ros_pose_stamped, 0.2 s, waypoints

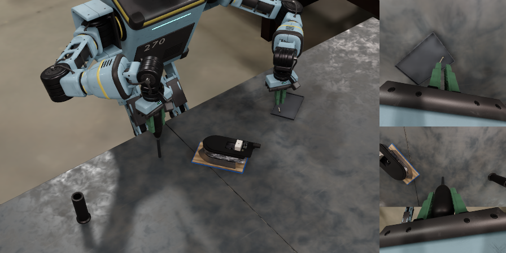R 513 -299 1042, 0 0 -100, 23 -97 0, 35. L 482 269 818, 0 0 -100, -36 -93 0, 9. Base. Camera 1572 -868 2164, -61 40 -69, 58 81 -4
right_pose: {position: {x: 0.5135, y: -0.2987, z: 1.0422}, orientation: {x: -0.994, y: -0.113, z: 0.000, w: 0.000}}
right_gripper: {position: 0.0350}
left_pose: {position: {x: 0.4817, y: 0.2695, z: 0.8182}, orientation: {x: 0.983, y: -0.182, z: 0.001, w: 0.002}}
left_gripper: {position: 0.0093}
base: {forward: 0.0000, left: 0.0000, turn_left: 0.000}

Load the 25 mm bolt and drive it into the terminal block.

right_pose: {position: {x: 0.5135, y: -0.2989, z: 1.0430}, orientation: {x: -0.994, y: -0.113, z: 0.000, w: 0.000}}
right_gripper: {position: 0.0000}
left_pose: {position: {x: 0.4786, y: 0.2768, z: 0.8061}, orientation: {x: 0.981, y: -0.192, z: 0.002, w: 0.002}}
left_gripper: {position: 0.0097}
base: {forward: 0.0000, left: -0.0002, turn_left: 0.000}
